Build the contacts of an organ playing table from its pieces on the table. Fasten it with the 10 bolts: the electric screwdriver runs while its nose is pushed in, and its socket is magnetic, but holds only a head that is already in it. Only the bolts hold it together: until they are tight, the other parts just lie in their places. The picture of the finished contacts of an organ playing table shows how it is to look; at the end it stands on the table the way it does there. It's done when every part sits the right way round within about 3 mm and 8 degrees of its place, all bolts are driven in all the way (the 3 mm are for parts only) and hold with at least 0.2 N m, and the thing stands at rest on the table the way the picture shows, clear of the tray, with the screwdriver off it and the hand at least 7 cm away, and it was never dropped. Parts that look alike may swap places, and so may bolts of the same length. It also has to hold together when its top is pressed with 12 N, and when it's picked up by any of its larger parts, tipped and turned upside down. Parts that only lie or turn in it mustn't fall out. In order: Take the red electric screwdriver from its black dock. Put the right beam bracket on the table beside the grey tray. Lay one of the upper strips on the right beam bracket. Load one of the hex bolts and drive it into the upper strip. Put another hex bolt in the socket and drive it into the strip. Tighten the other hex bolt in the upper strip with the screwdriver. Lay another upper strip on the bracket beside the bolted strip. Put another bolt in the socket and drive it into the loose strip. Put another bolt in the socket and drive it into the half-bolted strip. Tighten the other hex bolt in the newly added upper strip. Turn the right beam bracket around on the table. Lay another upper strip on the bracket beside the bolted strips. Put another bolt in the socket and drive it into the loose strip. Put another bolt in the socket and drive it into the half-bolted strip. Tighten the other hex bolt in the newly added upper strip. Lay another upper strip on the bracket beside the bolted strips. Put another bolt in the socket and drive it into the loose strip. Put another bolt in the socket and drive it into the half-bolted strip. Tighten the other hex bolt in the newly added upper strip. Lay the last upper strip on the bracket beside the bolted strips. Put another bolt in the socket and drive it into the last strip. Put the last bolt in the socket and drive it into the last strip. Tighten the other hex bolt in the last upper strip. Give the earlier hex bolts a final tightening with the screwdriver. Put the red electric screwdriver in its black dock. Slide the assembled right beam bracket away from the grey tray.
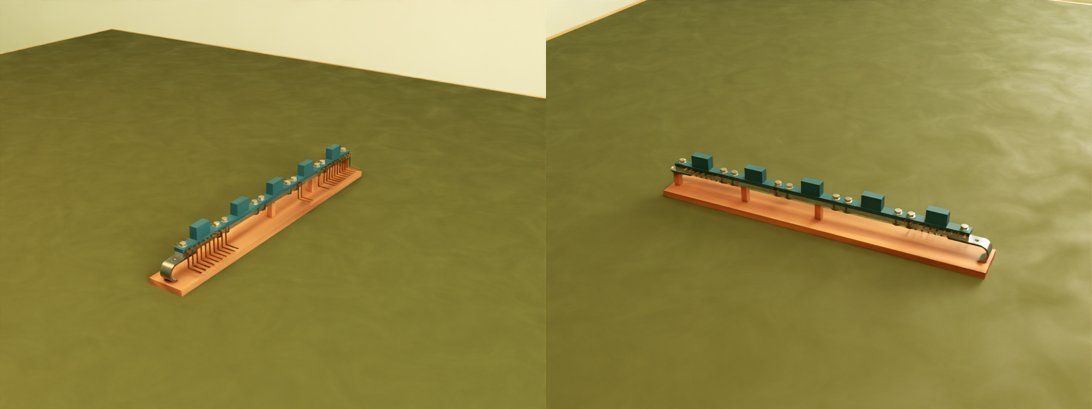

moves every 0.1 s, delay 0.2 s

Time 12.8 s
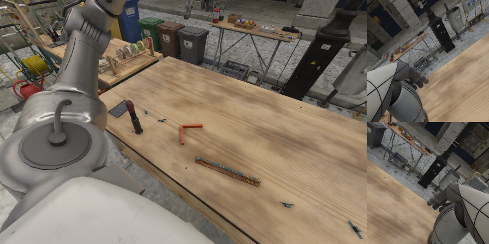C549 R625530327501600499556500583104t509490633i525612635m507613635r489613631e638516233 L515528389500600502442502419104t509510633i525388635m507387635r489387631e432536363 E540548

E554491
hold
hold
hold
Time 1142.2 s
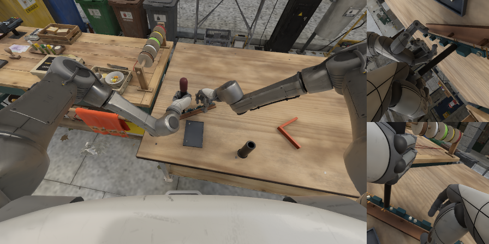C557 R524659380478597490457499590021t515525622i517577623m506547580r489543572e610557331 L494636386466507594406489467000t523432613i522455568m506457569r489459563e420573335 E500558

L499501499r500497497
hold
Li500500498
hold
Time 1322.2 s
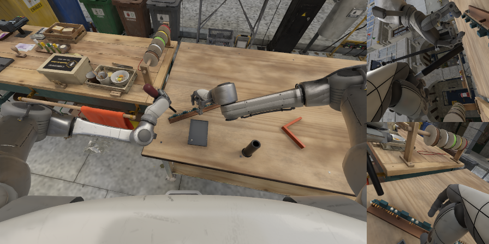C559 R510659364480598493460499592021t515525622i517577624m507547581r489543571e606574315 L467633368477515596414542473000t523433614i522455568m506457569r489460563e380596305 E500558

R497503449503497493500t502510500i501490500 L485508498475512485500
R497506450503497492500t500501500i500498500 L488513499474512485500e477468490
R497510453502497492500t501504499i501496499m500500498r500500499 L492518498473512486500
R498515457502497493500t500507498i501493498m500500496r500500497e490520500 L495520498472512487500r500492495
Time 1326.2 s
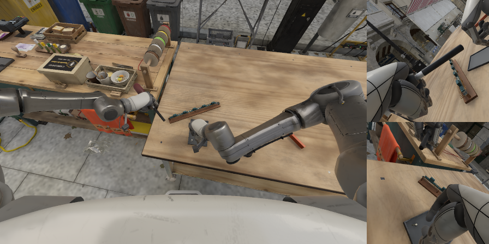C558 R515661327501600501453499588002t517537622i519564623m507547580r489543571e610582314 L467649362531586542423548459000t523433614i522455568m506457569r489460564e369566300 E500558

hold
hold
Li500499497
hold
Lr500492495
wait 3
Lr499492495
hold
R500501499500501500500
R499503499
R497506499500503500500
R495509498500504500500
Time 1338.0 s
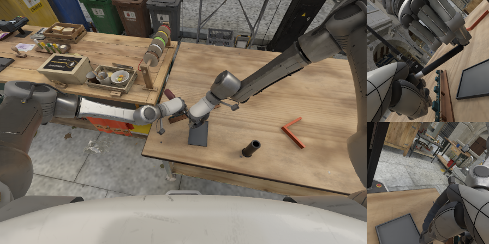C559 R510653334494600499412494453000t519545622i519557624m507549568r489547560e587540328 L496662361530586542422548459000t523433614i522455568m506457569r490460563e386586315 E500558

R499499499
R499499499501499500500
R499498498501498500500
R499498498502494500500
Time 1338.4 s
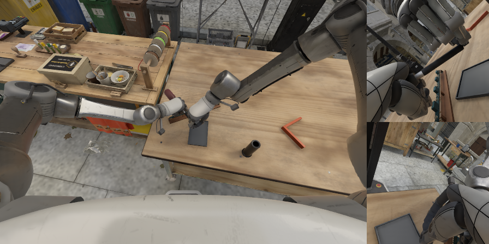C558 R510653334494600499412494453000t519545622i520557624m507549568r489547560e587540328 L496662361530586542422548459000t523433614i523455568m507457569r490460564e386586315 E500558

R499499499504490499500 Lm500493495r499492495
R499500499505487499500
R499500500505485499500
R500499501503489499500 Lm499493495
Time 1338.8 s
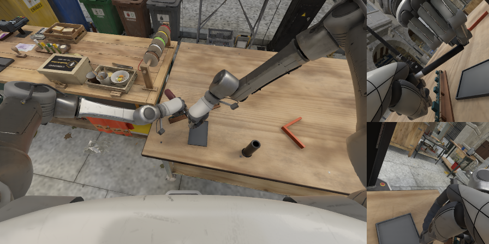C558 R509653334495600502416497446000t519545622i520557624m507549568r489547560e585539329 L496662361531586542422548459000t523433614i523455568m507457569r490460564e386586315 E500558

R499499501502494500500
R498498501501499500500 Li500499496
R498498502499502500500
R497498502499502500500
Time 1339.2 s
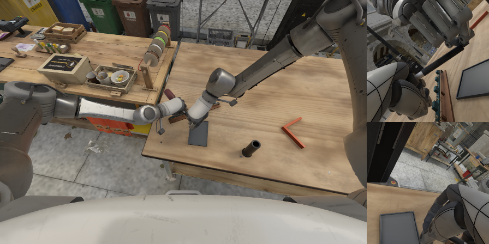C558 R514649337495600506426500433000t519546622i520558624m507549568r489547560e586533333 L501658363530586542422548459000t523433614i522455568m506457569r489460564e391582316 E500558

R497498503 Lr499493495
R497497503 Li500499497
R497498502
R497498502t501504499i501494497
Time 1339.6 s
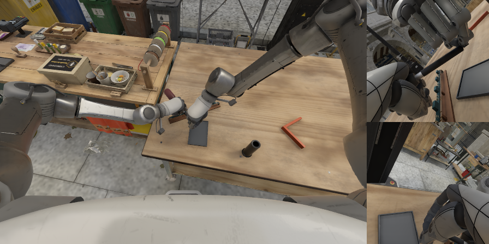C558 R509653336495600505424499435000t519546622i520558624m507549568r489547560e580537330 L496662361531586541422548459000t523433614i522455568m505457569r489460564e386586315 E500558

R498497503t500504499i501493497 Lm501492495
Rt500504499
Rt500503499i500495497
R499500502t500504499i500495497m500500501r500499501
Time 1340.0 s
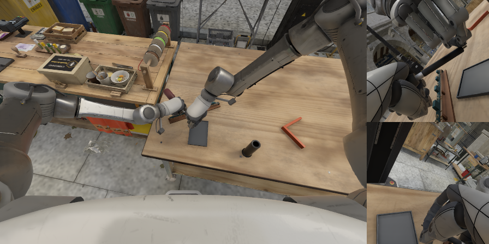C559 R508652336495600505424499435000t519547621i520557624m507549568r489547560e580537331 L496662361531586542422548459000t523433614i522455569m505457570r489460563e386587315 E500558

R498500501i501494497
R500500499t500505498 Li500498496
R504501496t500504498m500500499r500500499 L500497498
R506502494
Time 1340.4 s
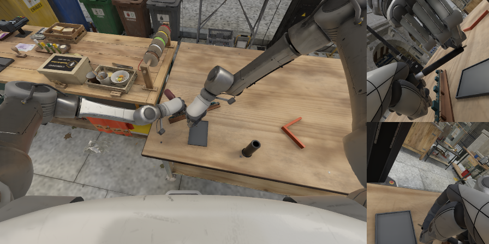C559 R508652337495600505424500435000t519547621i520556623m507548568r489546561e580537331 L496662361530586542422547459000t523433614i522455569m506457570r489460563e386586315 E500558

R506502494 Lm500493494
R506502494t500505498
R505502493t500505498
R504502493t500505498
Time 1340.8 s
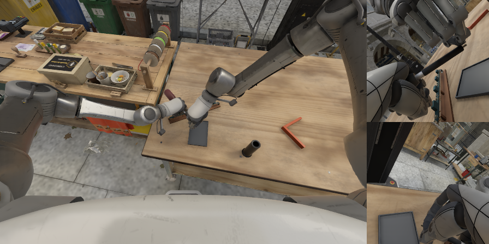C558 R509653335495600505424500435000t519547621i520556623m507548568r489546560e581537330 L496662361530586542422547459000t523433614i522455568m506457570r489460563e387586316 E500558

R504501494t500505498 Lr500492495
R504498495t500505498
R503493496t500505498
R500488497499501499500t500505498
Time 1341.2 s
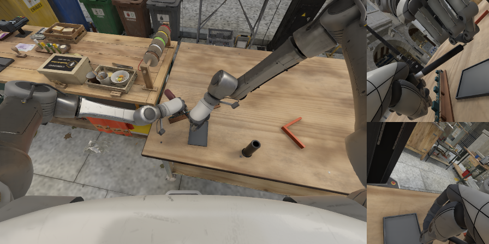C558 R511654333495600505424500435000t519547622i520555623m507548568r489546560e583538330 L496662361530586542422548459000t523433614i522455568m506457569r489460563e386586315 E500558

R498485498498501498500t500505498
R496485498497500498500t500505498
R496487498497499498500t500505498
R498492499498500498500t500505498 Li500499497
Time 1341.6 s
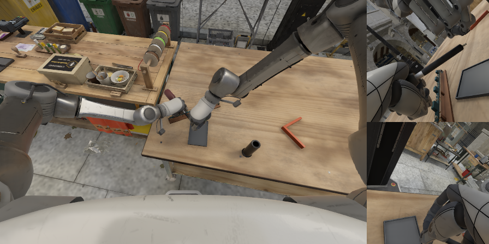C558 R511650332497600504423500436000t519547622i520555623m507548568r489546560e583533329 L496662361530586542422548459000t523433614i522455568m506457569r490460563e386586315 E500558

R500496499t500505498
Rt500505498
Rt500505498
Rt500505498
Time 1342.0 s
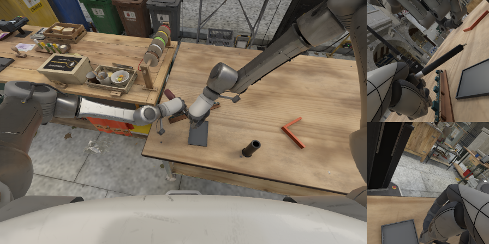C558 R515642333499600501424500435000t519547622i520555623m507548568r489546560e585526332 L501658363530586542423548458000t523433614i522455568m506457569r490460563e391582316 E500558

Rt500505498
Rt500505498 Lr499493495
Rt500505498 Lm500492495
Rt500505498
Rt500505498
Rt500505498
Rt500505498 Lm499493495
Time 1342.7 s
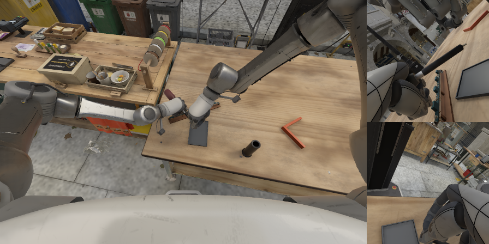C558 R511646331499600501424500436000t519547622i520555623m507548568r489546560e580530329 L496662361530586542422548459000t523433614i522455568m506457570r489460564e386586315 E500558

Rt500505498
Rt500505498
Rt500505498
Rt500505498
Rt500505498 Lm500493495
Rt500505498
Rt500505498
Rt500505498 Lm501493495
Rt500505498 Li501499497
Rt500505498
Rt500505498
Rt500505498
Rt500505498
Rt500505498
R500500501500503500500t500502499i500498498m500500501r500500501 L498495501501499501500
R500500503499508500500t498492500i498508500m500499506r500498505 L494490504502499502500i500499497
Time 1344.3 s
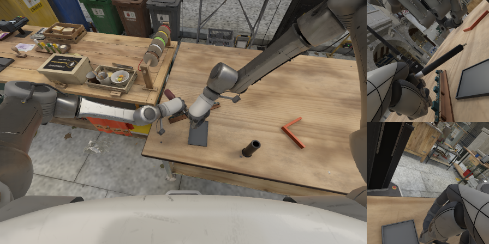C558 R511646331499600501424500436000t519547622i520555623m507548568r489546560e580530329 L496662361530586542422548459000t523433614i523455568m506457570r489460564e386586315 E500558

R500501508498516499500t496481501i497518500m499501508r500498509 L488482509505500505500e497479507
R500502513498524498500t497480501i498519500m499499510r500500508 L483474513509499509500m499493495
R500503518497529498500t497485501i498514501r500499506 L480467513513498513500i499499497e499457514
R500504521496532499500t499493500m500499504r500499503 L478464512517498516500e503453515
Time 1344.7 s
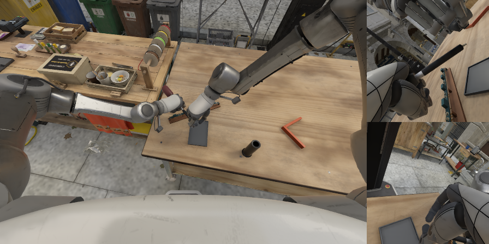C558 R511647334500600499413500450006t517535622i518567623m507548574r489544567e583531329 L492657364526584547420546461000t523433614i523455568m506457570r489460564e385581317 E500558

R501505523496533500500m500500502 L479463510521497520500
R501505524497533500500r500500501 L481464507523497523500
R501505524497534501500 L484467503523497524500e517468513
R500506524497534501500 L487471500523496525500
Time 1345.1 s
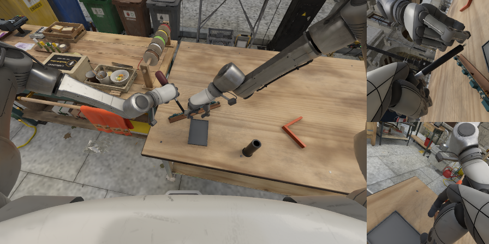C558 R515644346500600491400500494021t515525622i517577624m506547580r489543571e594530329 L487637373504572570412535469000t523433614i522455568m505457570r489460563e390557323 E500558

R501507525497534502500 L490476497524496525500e519495510
R501508525497534502500 L493482495524496525500m501493494e518509508
R501510524497534502500 L494493494521496523500i501499496e516522506
R501512523498534503500 L494505494518497520500e512531503
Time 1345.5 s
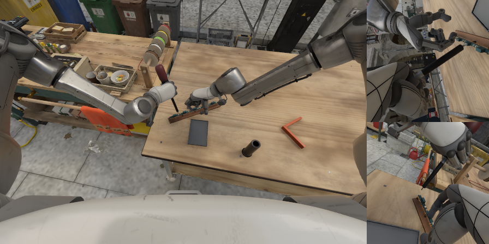C559 R510652355493599486410500544021t515525622i517577624m506547580r489544571e596543324 L475629373481540590404513474000t523433614i522455568m505457570r489460563e391553326 E500558

R501513522498532504500 L495511496513498514500
R501513520499531504500e507542491 L496514498507498508500
R500514514500525503500 L498512498
R500512509500517502500 L499508498
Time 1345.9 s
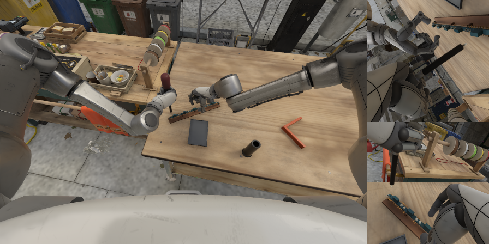C559 R511657365482597487442500581021t515525622i517577624m506547580r489544571e603559320 L472631372471512595404495471000t523433614i523455568m506457569r489460563e396563328 E500558

R499509504501509501500 L499504499
R499507500 L500502499i500499497
R500506499
R500506499 Lm499492495
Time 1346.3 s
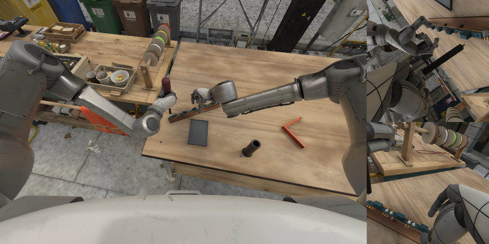C558 R510662369477597491461499592021t515525622i517577624m506547580r489544571e603570318 L471634372470510595405494471000t523433614i523455568m506457569r489460563e398567328 E500558

R500506499 L500499499
R500506499 L500499499499500499500
R499504499
hold
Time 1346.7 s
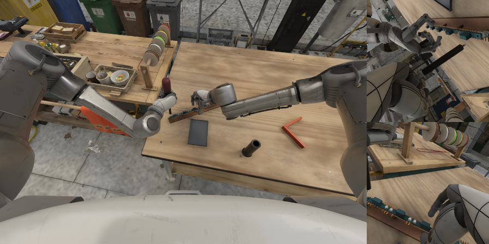C558 R510665369477597491461499592021t515525622i517577624m506547580r489544571e603573317 L471634372470511595405494471000t523433614i522455568m505457569r489460563e398567328 E500558

Li499499497
Lr499492495
Lm500493495
Li500499497
Lm501493495
hold
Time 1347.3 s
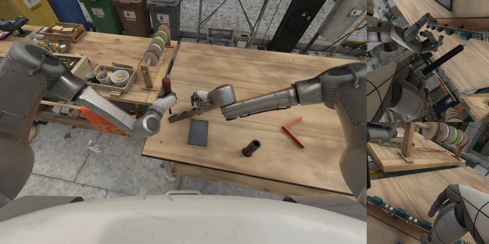C558 R510666369477597492461499592021t515525622i517577624m506547580r489544571e603575317 L471634372470511595405494471000t523433614i522455568m505457569r489460563e398567328 E500558

hold
hold
hold
hold
Li501499497
hold
hold
hold
hold
Li500499497
Lm499493495
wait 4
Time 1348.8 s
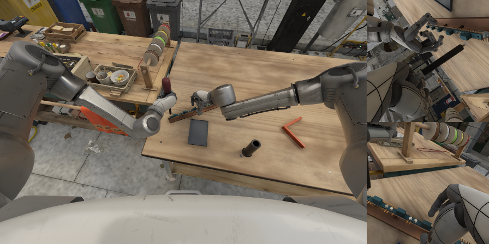C558 R510666369477597492461499592021t515525622i517577624m506547580r489544571e603575317 L471634372470511595405494471000t523433614i522455568m506457569r489460563e398567328 E500558

hold
hold
Lm501493495
hold
Li499499497
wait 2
Li500499497
hold
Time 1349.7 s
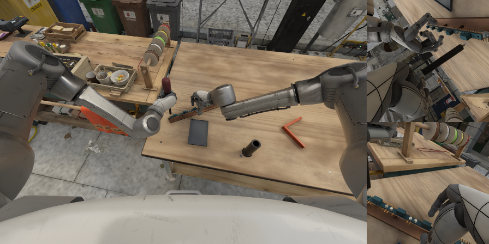C558 R510666369477597492461499592021t515525622i517577624m506547580r489544571e603575317 L471634372470511595405494471000t523433614i522455568m506457569r489460563e398567328 E500558

Lm500493495
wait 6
Li501499497m499493495
hold
hold
hold
hold
hold
Lm500493495
hold
Li500499497
Lm501493495
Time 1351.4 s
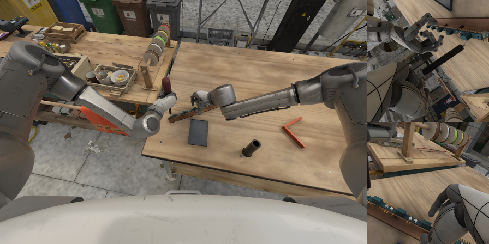C558 R510666369477597492461499592021t515525622i517577624m506547580r489544571e603575317 L471634372470511595405494471000t523433614i523455568m505457569r489460563e398567328 E500558

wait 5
Li499499497
hold
hold
hold
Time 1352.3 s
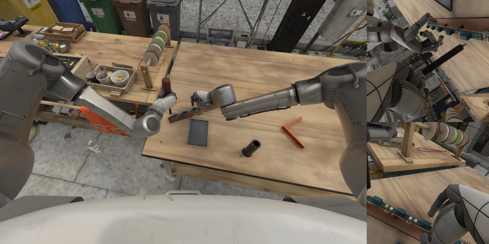C558 R510666369477597492461499592021t515525622i517577624m506547580r489544571e603575317 L471634372470511595405494471000t523433614i522455568m506457569r489460563e398567328 E500558

Lm499493495
hold
Li500499497
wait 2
Li501499497
hold
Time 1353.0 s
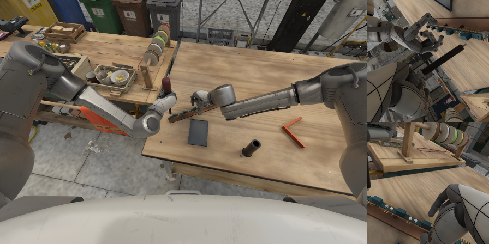C558 R510666369477597492461499592021t515525622i517577624m506547580r489544571e603575317 L471634372470511595405494471000t523433614i522455568m505457569r489460563e398567328 E500558

Lm501493495
hold
hold
hold
hold
Li500498497
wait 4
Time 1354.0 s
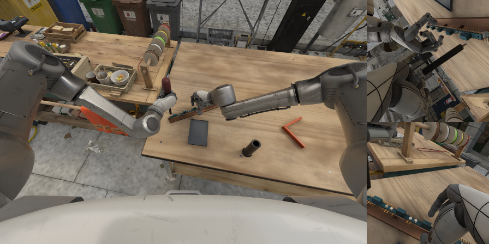C558 R510666369477597492461499592021t515525622i517577624m506547580r489544571e603575317 L471634372470511595405494471000t523433614i522455568m506457569r489460563e398567328 E500558

Lm499493494
hold
Li500499497
hold
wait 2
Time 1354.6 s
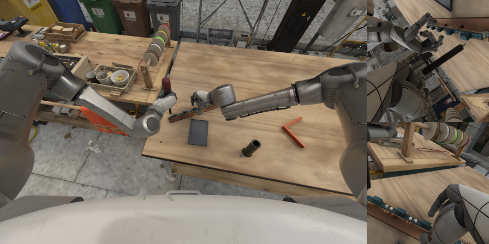C558 R510666369477597492461499592021t515525622i517577624m506547580r489544571e603575317 L471634372470511595405494471000t523433614i522455568m505457569r489460563e398567328 E500558

Lm500493495
hold
hold
hold
Lm501493495
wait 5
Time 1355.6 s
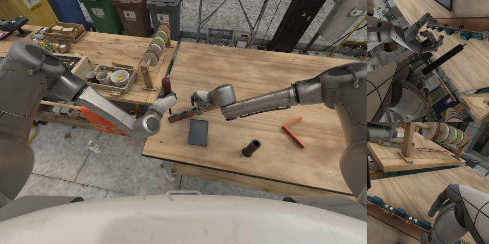C558 R510666369477597492461499592021t515525622i517577624m506547580r489544571e603575317 L471634372470511595405494471000t523433614i522455568m506457569r489460563e398567328 E500558

hold
Lm500493495
hold
hold
hold
Lm499493495
Li499499496
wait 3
Li500499497
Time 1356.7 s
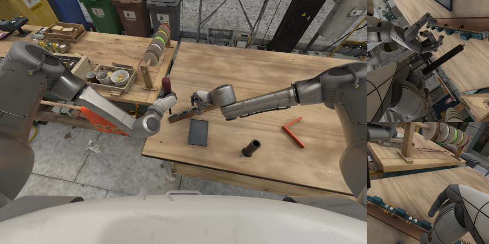C558 R510666369477597492461499592021t515525622i517577624m506547580r489544571e603575317 L471634372470511595405494471000t523433614i522455568m505457569r489460563e398567328 E500558

hold
hold
Lm501493495
Li501499497
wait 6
R500499499500501499500t500502500i500497500
R500500499501501497500t501505500i501494500
R499501499502500495500
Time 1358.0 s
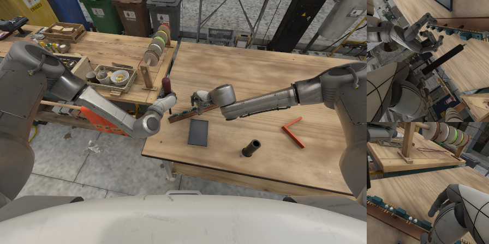C558 R510666369477597492461499592021t515525622i517577624m506547580r489544571e603575317 L471634372470511595405494471000t523433614i523455568m506457569r489460563e398567328 E500558

R498501498503499492500t501505500i501495500 Li500499497
R498502498504500490500t500503499i500496498 Lm499493495r500492495
R499505498503500492500t501506499i501493498m500500497r500500497
R499507499t500501500i500499500m500500501r500499500
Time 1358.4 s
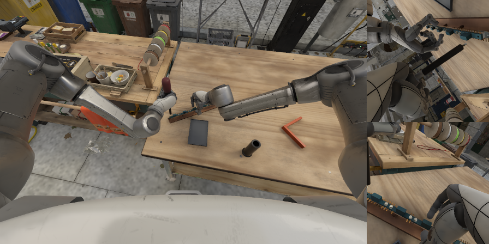C558 R510667369484599494461499592014t516530622i518571624m506547580r489544571e600573319 L471634372470511595405494471000t523433614i523455568m506457569r489460563e398567328 E500558

R500506499501500499500i500501501m500500501r500500501
R500504498r500500502
R500501499
Lm500493495
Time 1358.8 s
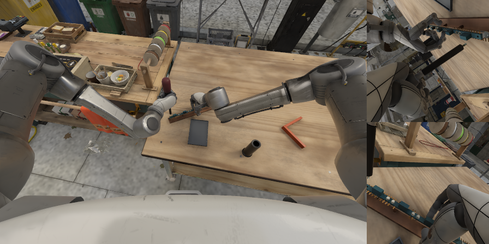C558 R511670369491600497461500592009t517533622i518569624m506547580r489543571e598575320 L471634372470511595405494471000t523433614i522455568m505457569r490460563e398567328 E500558

Li499499497r499493495
Rt500502500i500498500
Rt501505500i500495500
hold
Rt501505500i501495500 Lm501493495
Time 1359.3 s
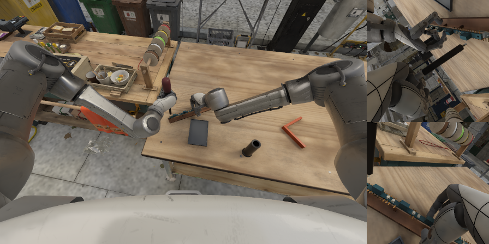C558 R510670369491600497461499592010t517532622i518570624m506547580r489544572e597575320 L471634372470511595405494471000t523433614i522455568m506457569r490460563e398567327 E500558

Rt501505500i501495500 Li500499497
Rt501505500i501494500
Rt501505500i500494500
Rt500501500i500498499 Li501499497
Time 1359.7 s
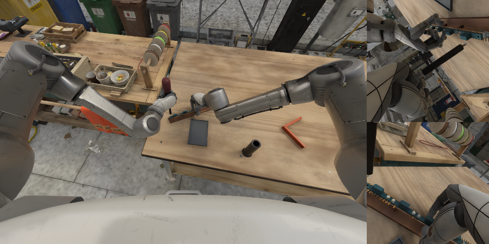C558 R510670369491600497461499592001t518538622i519564624m507547580r489543572e597575320 L471634372470511595405494471000t523433614i522455568m506457569r490460563e398567328 E500558

Rt500503498i500496497m500500499r500500499
Rt500506497i501493496m500500496r500500497 Lm500493495
Rt500506497
Rt500506498m500500497r500500497
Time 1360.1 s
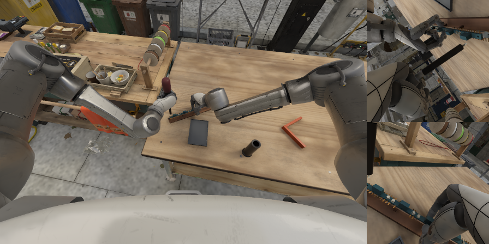C558 R510670369491600497461499592000t518540622i519561624m507547580r489544571e597575320 L471634372470511595405494471000t523433614i523455568m506457569r490460563e398567328 E500558

Rt500506498m500500497r500500497 Lr499493495
Rt500506498m500500497r500500497
Rt500506498m500500497r500500497 Lm499493495
R498498498t500506498m500500497r500501497 L499499498i500499497
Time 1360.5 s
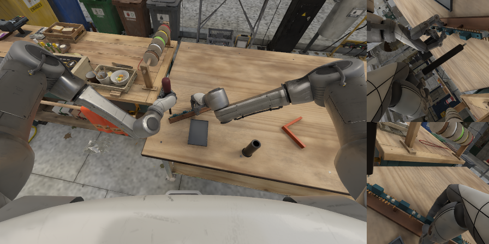C559 R510670369491600497461499592000t518540622i519561624m507547575r489544567e597575320 L471634372470511595405494471000t523433614i523455568m506457569r489460563e398567327 E500558

R495498496t500506498m500500497r500501497
R492498494t500506498m500500497r500501497 L498498497
R490498492t500506498m500500497r500501497 L497498496e493504496
R489498491t500506498m500501497e490499505 L495499494e489508493
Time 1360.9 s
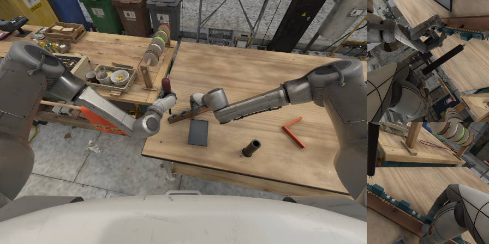C559 R509670368491600497461499592000t518540622i519561624m507547571r489545563e597575320 L471634372470511595405494471000t523433614i522455568m505457569r489460563e397567327 E500558

R488498490t500506498r500501498 L494499493
R490498490t500506498m500501499r500501499 L493498493i499499497
R494499490t500506498 L493499492
R497499492t500506498r500501500 L493499492m501493495
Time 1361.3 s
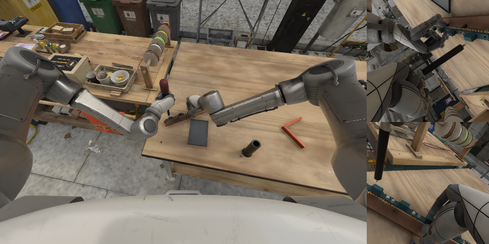C558 R504670365491600497461499592000t518541622i519561624m507548568r489546560e594576322 L469635370470511595405494471000t523433614i522455568m505457569r489460563e394570325 E500558

R499500493t500506498 L493499492500500500500
R500500495t500506498 L493498493
R501500497t500504499i501496498 L494498493
Rt500501499i500498499 L496498495500500500500i500499497
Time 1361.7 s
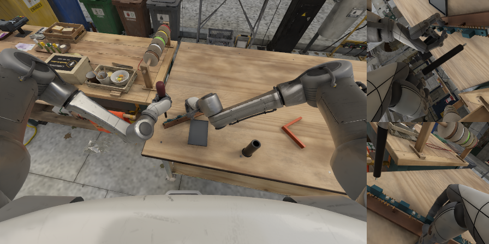C558 R503670362491600497461499592000t518541622i519561624m507548568r489547560e593577322 L466635367470511595405494471000t523433614i522455568m506457569r489460563e391570324 E500558

R501499499t500499500i500501500 L497499496
L498499497
Li501499496
R501496500499500502500
